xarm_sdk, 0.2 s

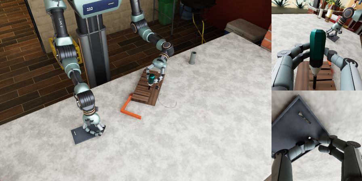R 604 -332 7, 22 -4 -97, 66 74 12, 6, tips 0 -12 129, 12 11 131, -12 11 130. L 543 79 160, 45 -84 -31, -82 -52 22, 27, tips 0 23 145, 12 -21 147, -12 -22 146. Base. Camera 1252 -496 964, -59 39 -70, 55 84 0
right.set_servo_cartesian([603.7, -332.4, 6.9, 173.0, 11.0, 137.0])
right.set_gripper_position(39)
right.move_thumb(0.0, -12.1, 129.4)
right.move_index(11.5, 10.9, 130.6)
right.move_middle(-11.5, 10.5, 130.4)
left.set_servo_cartesian([543.0, 79.0, 160.4, 144.8, -67.8, -24.5])
left.set_gripper_position(183)
left.move_thumb(0.0, 22.9, 144.9)
left.move_index(11.5, -21.2, 146.6)
left.move_middle(-11.5, -21.5, 146.0)
base.move(0.0, 0.0, 0.0)

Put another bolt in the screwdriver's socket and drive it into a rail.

right.set_servo_cartesian([603.1, -332.1, 6.3, 172.9, 11.0, 136.9])
right.set_gripper_position(38)
right.move_thumb(0.0, -12.2, 129.6)
right.move_index(11.5, 10.5, 131.0)
right.move_middle(-11.5, 10.7, 130.8)
left.set_servo_cartesian([546.1, 76.2, 164.0, 146.0, -66.1, -26.0])
left.set_gripper_position(81)
left.move_thumb(0.0, -4.6, 132.7)
left.move_index(11.5, 2.1, 137.5)
left.move_middle(-11.5, -0.3, 137.8)
